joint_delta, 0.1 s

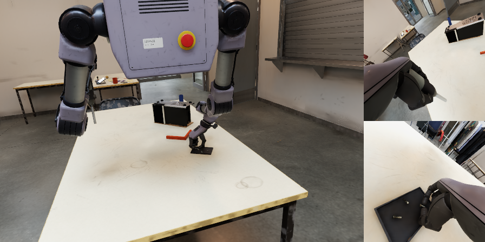R joints 19 2 58 38 -80 -96, 445 -194 0, -3 -3 -100, 4 100 -3, 0, tips 15 36 108, 22 55 109, 5 44 74, -11 40 66, -27 38 59. L joints 13 19 128 18 -102 12, 476 327 365, 0 0 -100, -100 0 0, 25, tips 15 -20 124, 22 -61 125, 5 -59 125, -12 -43 56, -28 -40 51. Torso joints 589. Base. Camera -713 88 591, 93 -16 -33, -20 -98 -7

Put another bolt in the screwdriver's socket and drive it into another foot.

R499499498499503499500t501508496i500494496m500500498r500500498l500500498 L502500500501498500485t505459484i498521491m500518491r500500500l500500500
